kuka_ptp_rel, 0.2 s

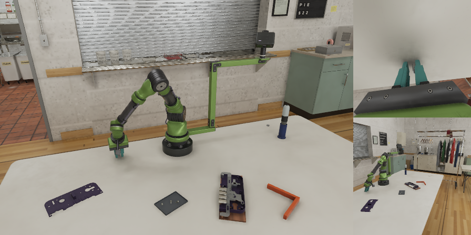R joints 31 39 -54 128 7 36 73, -19 -319 19, -38 -2 -92, 7 -100 0, 19. Camera 1160 -344 725, -88 26 -40, 29 96 -2

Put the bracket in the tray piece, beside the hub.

GRIP(15.5)
